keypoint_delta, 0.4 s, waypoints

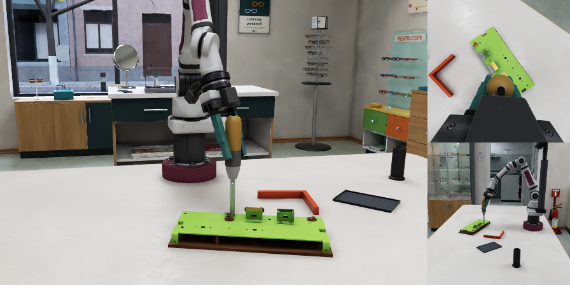R 46 214 923, 27 92 -28, -73 0 -68, 34. Camera 385, 0 20 98, 100 -1 0

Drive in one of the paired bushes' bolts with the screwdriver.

R500502500475502478523501523
